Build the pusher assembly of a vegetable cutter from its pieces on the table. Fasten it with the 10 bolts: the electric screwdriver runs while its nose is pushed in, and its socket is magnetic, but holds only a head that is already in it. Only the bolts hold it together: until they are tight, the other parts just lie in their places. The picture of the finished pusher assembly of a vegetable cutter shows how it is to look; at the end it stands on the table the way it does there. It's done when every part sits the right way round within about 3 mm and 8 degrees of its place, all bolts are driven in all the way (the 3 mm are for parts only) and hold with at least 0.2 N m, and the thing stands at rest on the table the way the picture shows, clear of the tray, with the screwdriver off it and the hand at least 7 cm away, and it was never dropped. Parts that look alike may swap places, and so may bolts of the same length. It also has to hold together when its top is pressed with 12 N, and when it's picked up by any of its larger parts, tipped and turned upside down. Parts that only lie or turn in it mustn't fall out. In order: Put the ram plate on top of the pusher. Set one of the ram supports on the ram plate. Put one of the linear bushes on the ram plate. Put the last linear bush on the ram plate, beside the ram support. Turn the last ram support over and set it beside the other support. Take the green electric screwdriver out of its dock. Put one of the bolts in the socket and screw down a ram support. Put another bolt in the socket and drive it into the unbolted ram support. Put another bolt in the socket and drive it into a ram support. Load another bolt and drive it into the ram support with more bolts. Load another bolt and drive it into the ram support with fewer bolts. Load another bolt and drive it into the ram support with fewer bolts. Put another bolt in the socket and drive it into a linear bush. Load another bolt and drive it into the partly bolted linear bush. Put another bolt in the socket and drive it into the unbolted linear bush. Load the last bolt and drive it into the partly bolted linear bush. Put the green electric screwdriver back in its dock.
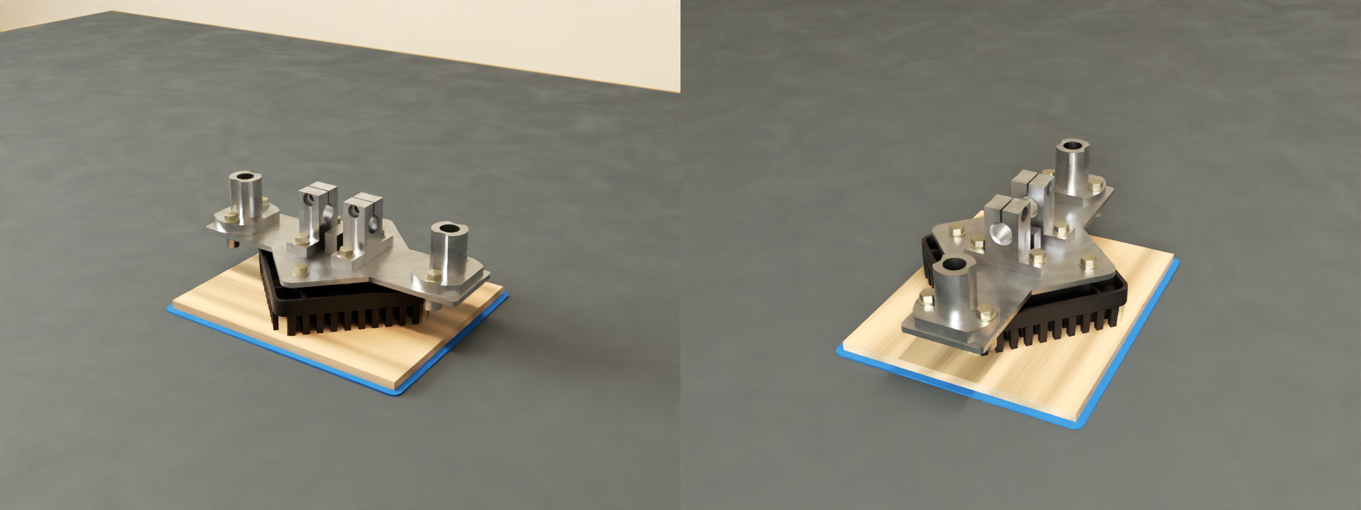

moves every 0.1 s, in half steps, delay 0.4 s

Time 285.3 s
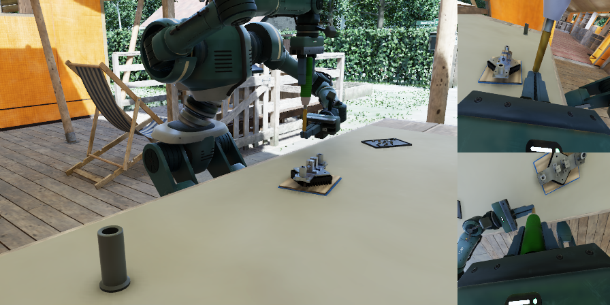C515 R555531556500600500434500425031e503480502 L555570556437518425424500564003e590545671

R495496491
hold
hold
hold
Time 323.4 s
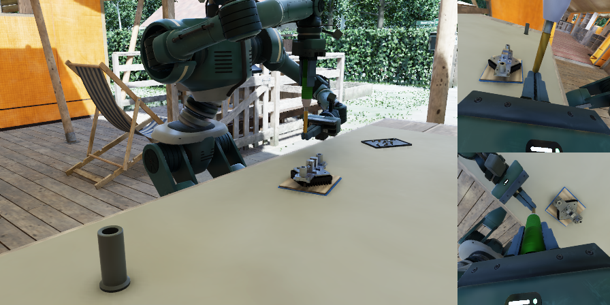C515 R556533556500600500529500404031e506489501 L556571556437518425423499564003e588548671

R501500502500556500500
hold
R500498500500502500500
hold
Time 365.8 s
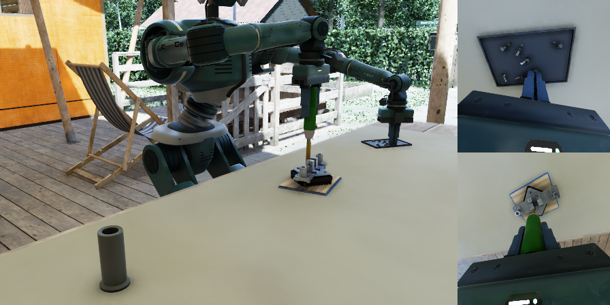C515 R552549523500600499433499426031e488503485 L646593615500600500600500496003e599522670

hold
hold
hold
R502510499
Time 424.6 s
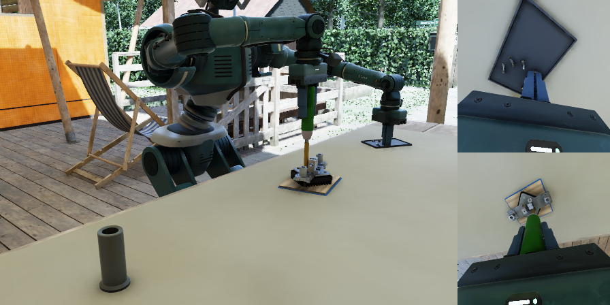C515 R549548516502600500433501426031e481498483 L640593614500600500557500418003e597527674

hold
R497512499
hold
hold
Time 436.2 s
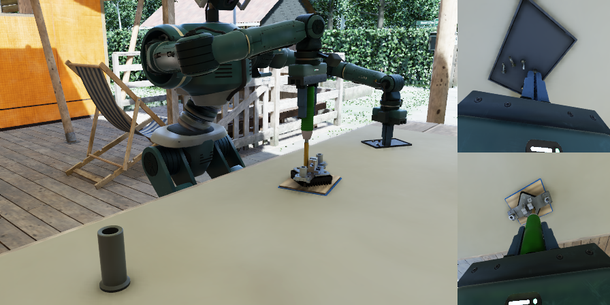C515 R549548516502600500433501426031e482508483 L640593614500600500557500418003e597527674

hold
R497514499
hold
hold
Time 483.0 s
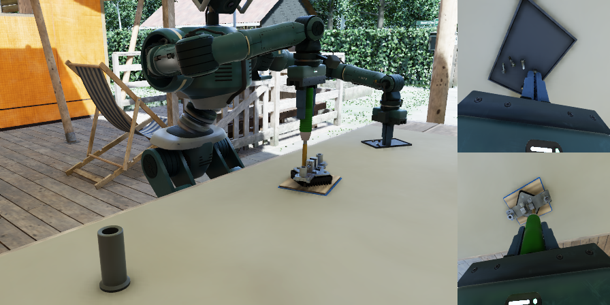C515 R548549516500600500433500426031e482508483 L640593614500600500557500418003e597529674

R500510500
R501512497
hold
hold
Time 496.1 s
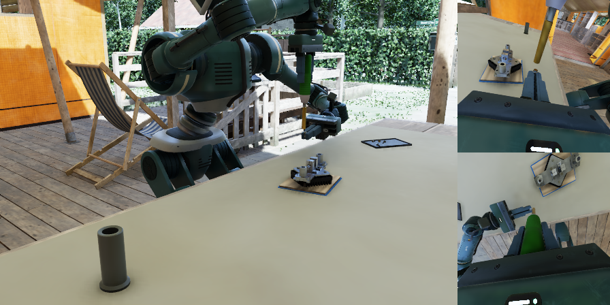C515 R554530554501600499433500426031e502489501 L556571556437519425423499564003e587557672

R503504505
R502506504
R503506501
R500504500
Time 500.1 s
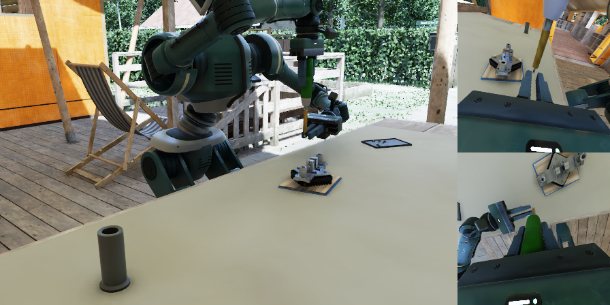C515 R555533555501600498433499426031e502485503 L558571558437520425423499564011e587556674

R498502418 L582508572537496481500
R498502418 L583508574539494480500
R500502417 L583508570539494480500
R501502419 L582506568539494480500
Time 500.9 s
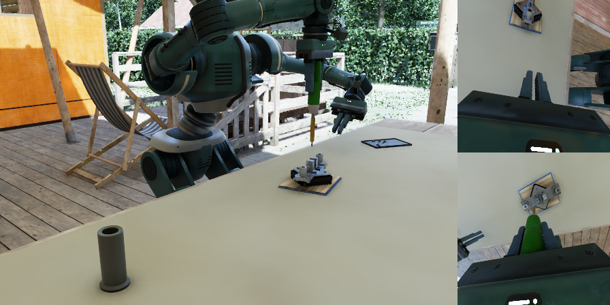C515 R555533525501600499433500426031e489491491 L589574586451565442418489557007e589530687

R500520491 L585514573536490477500
R501514497 L584516572535490475500
L583518570535490475500
R500500500 L581520566533490476500
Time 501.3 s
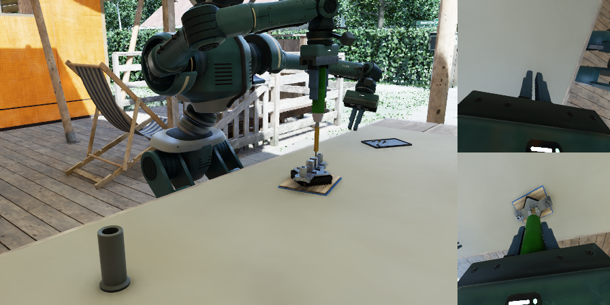C515 R555537513501600499433500426031e485494488 L606575601466585460413488547007e588525689

L573520559529492478500
L560516552524494481500
R501498502 L543514536517494485500
L527512522511496490500
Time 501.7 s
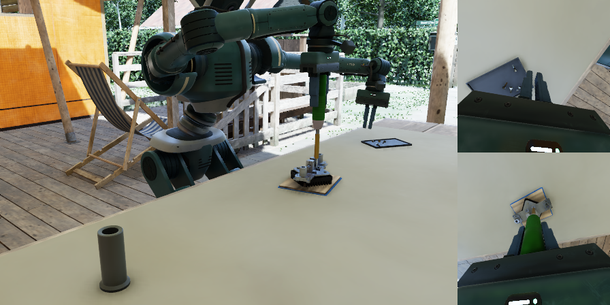C515 R555541512501600499433500426031e485496487 L624578617484597481408492538007e589525688

hold
L504502503504500498500
hold
hold
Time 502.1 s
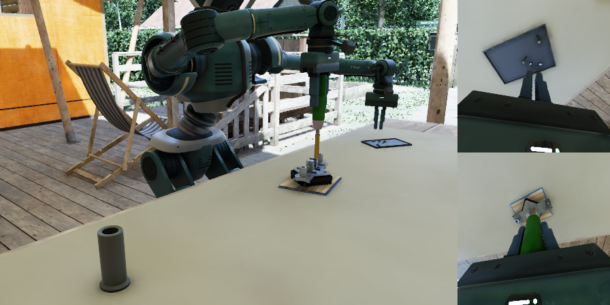C515 R555541512501600499433500426031e485496487 L637581628497600498405498531007e590527686

hold
hold
hold
hold
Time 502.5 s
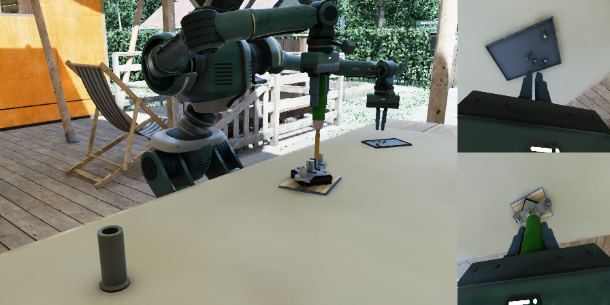C515 R555541512501600499433500426031e485496487 L639582629500600501405499530007e590528686

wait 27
R500502500 L499504498
R498504501 L499508498
R498506501 L499510498
R500506500 L501510497
R502508499 L501510497
R502508499 L500512496
R500508500 L500512496
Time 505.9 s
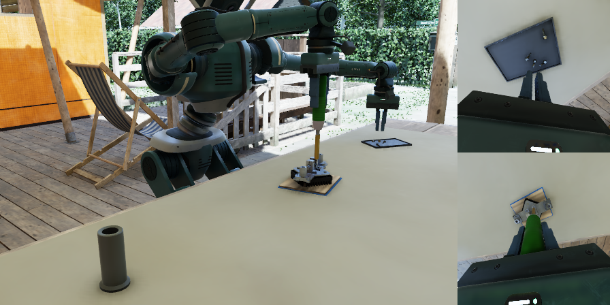C515 R555541512501600499433500426031e485496487 L639583629500600501405499530007e590528686

R498508501 L501512497
R500508500 L500510500
R500506500 L500510500
R502502499 L500512500
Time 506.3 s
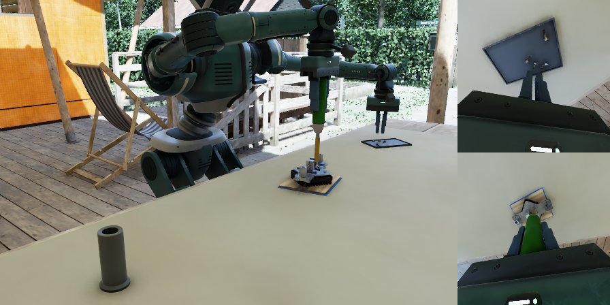C515 R555543512500600499433500426031e485497487 L639586628500600501405499530007e591529685

L498512501
R501498502 L498512501
R501498506 L498510501
R498500505 L500510500
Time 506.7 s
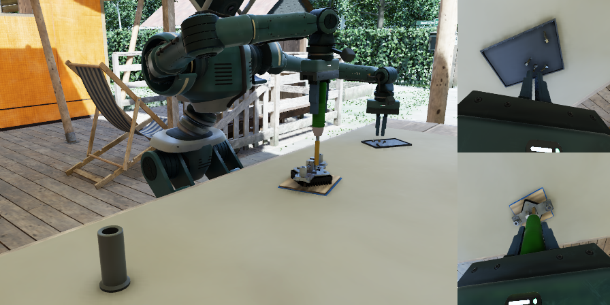C515 R555545512500600499433500426031e485498486 L639588628500600501405499530007e591530685

R496500505 L500508500
R495498498 L500508500
R495500496 L499506498
R497500495 L498504496
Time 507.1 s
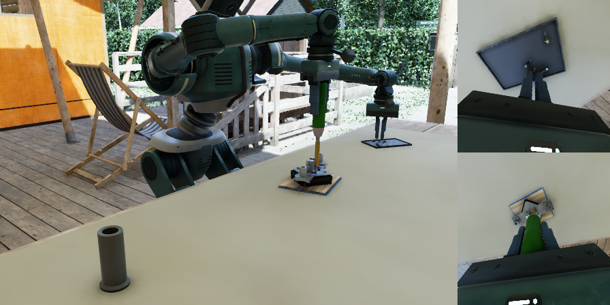C515 R556546512500600499433500426031e485498487 L638590628499600501405499530007e591530685

R499500494 L498502496
R502500495 L499504498
R505502497 L500506500
R506502504 L501506502
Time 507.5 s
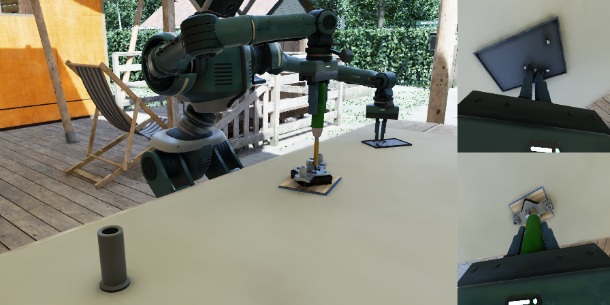C515 R555546512501600499433500426031e485498486 L639592628500600501405499530007e591531684

R503502505 L501504502
L500502500
R498504501
R500508500
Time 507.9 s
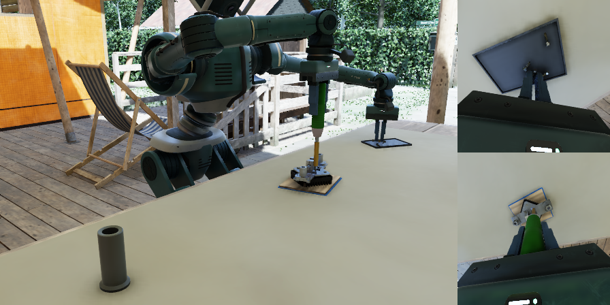C515 R555546511500600499433500426031e485499486 L638593627500600501405499530007e591531684

R501510502
hold
hold
L500502500500498500500
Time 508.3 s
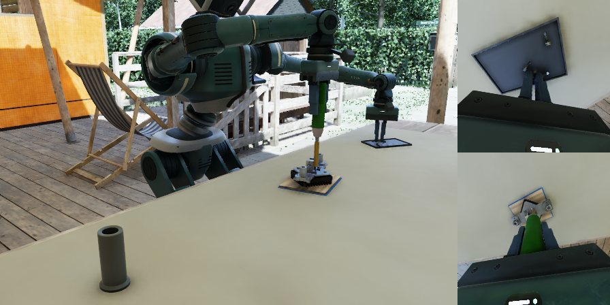C515 R555546512500600498433499426031e485498486 L638593628500600501405499530007e591531684

L500502500500498500493
hold
hold
R500496500
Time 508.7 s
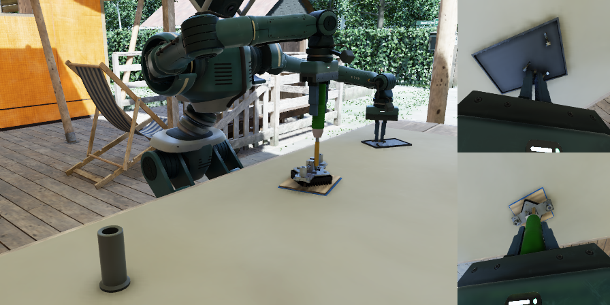C515 R555546512501600499433500426031e485499486 L638593628500600501405499530008e591531684

hold
hold
hold
hold
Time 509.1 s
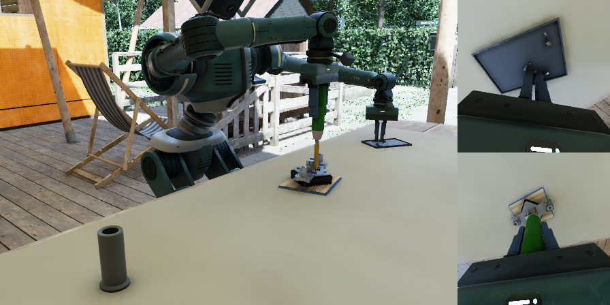C515 R555547512501600499433500426031e485499486 L638593628500600501404500530005e591531684

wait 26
R500502500
R500508500
R500512500
R500514500
hold
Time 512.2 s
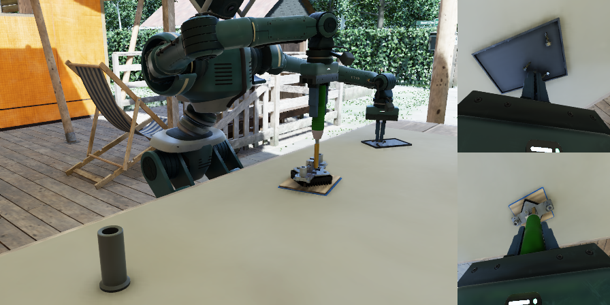C515 R555547512501600499433500426031e485499486 L638593628500600501404500530003e591531684

hold
hold
hold
hold
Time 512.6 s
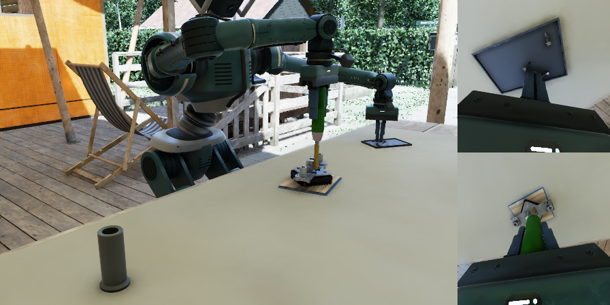C515 R555549512501600499433500426031e485500486 L638593628500600501404500530003e591531684

hold
hold
hold
R500510500
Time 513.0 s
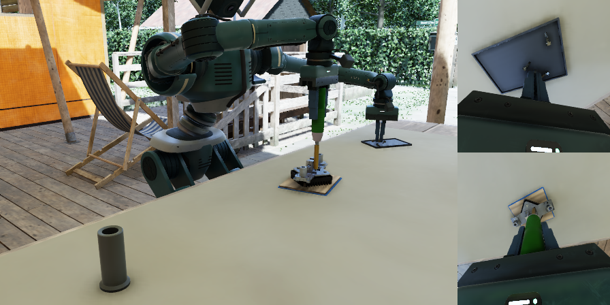C515 R555549512501600499433500426031e485500486 L638593628500600501404500530003e591531684

R500512500
hold
hold
R499510498
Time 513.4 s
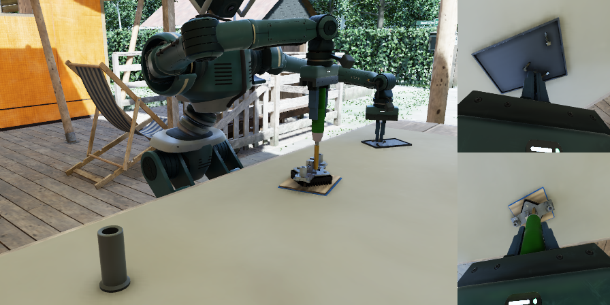C515 R555549512501600499433500425031e485500486 L638593628500600501404500530003e591531684

hold
R501512497
hold
hold
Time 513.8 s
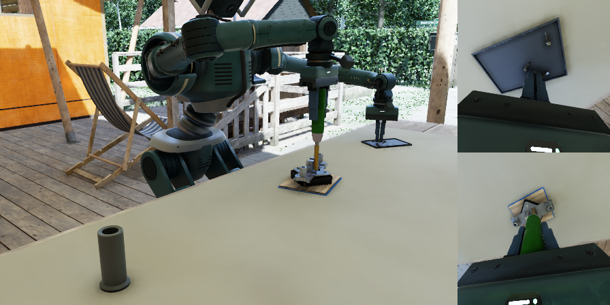C515 R555549512501600499433500425031e485500486 L638593628500600501404500530003e591531684

R500510500
R500512500
hold
hold
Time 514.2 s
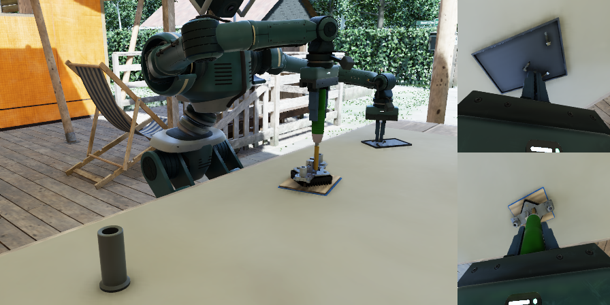C515 R555550512500600500433500425031e485500486 L638593628500600501404500530003e591531684

hold
R500512500
hold
hold
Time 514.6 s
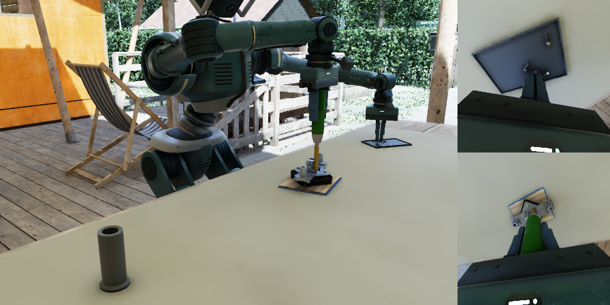C515 R555550512501600499433500425031e485500486 L638593628500600501404500530003e591531684

hold
hold
R500512500
hold
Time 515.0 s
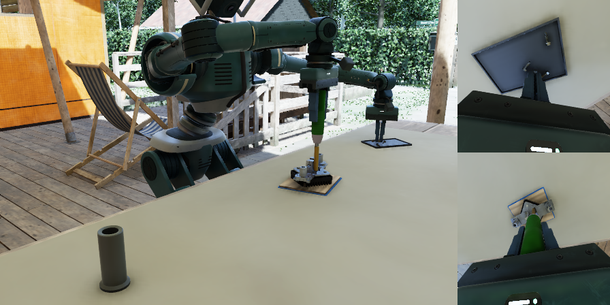C515 R555550512501600499433500425031e485501486 L638593628500600501404500530003e591531684

R499512498
hold
R500512500
R500512500
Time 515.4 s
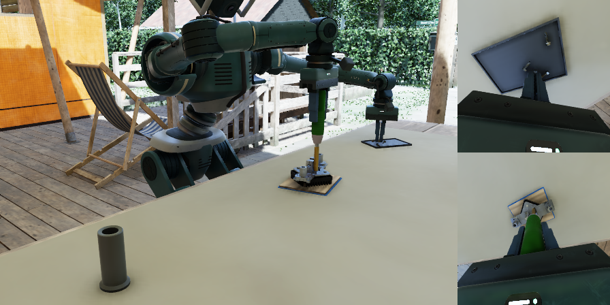C515 R555550512501600499433500425031e485501486 L638593628500600501404500530003e591531684

hold
hold
hold
hold
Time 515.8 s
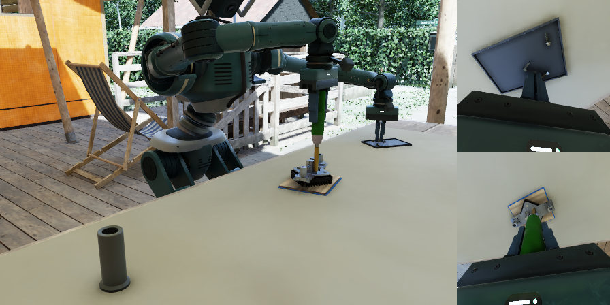C515 R555551512501600499434500425031e485501486 L638593628500600501404500530003e591531684

hold
hold
hold
hold
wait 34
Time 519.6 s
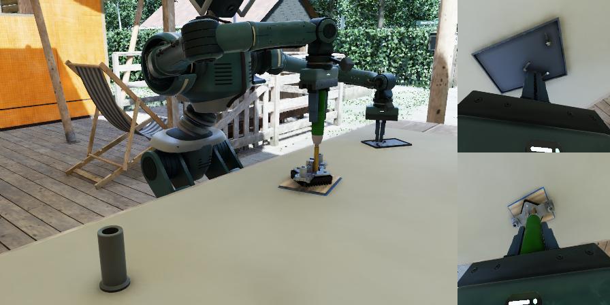C515 R555551512501600499433500426031e485501486 L638593628500600501404500530003e591531684

hold
hold
hold
hold
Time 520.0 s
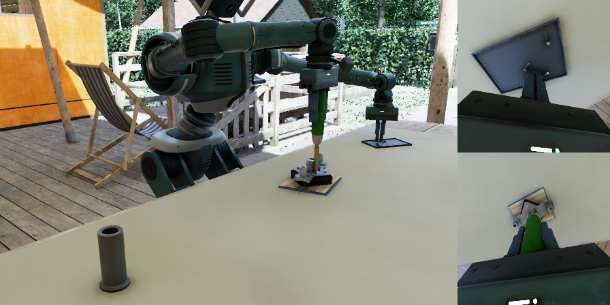C515 R555551512501600499433500426031e485501486 L638593628500600501404500530003e591531684

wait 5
L502500499
R500508500 L502492499
R500500500 L495480496498502501500
R502490499 L485466488494502505500
R502480499 L469456475489504510500
R501464502 L449452458482506514500
R500446504 L432454443476508519500
R500440504 L421462433472510524500
R501442511 L416472428467512524500
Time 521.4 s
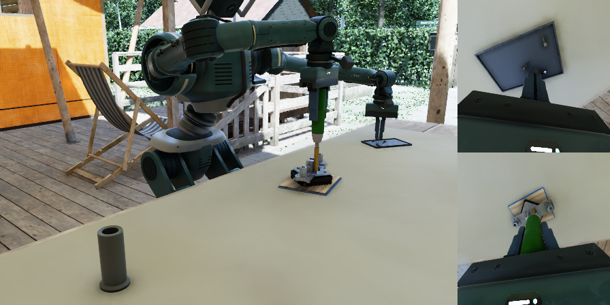C515 R555550512500600499433500426031e485500486 L637589626498600499405499530003e590530685

R498450523 L413480428465512525500
R497462542 L412484426464510525500
R493478562 L412488421463510524500
R493488578 L412490421463510524500
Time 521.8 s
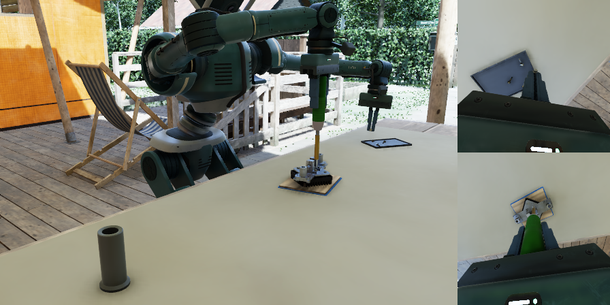C515 R556540512501600499433500426031e486496487 L624580615485598484407492537003e590528686

R493492587 L410488425463510524500
R494494589 L411490427462508522500
R492494590 L411494427461508520500
R492494585 L412496426461508520500
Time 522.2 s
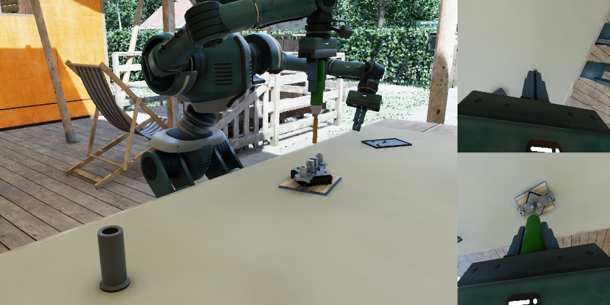C515 R555532521501600499433500426031e488491490 L606576599467587462412488547003e589528687

R495496577 L415496427461506520500
R500498561 L416494428461506520500
R501498542 L416494433461506520500
R503498523 L419492438463504519500e487566471
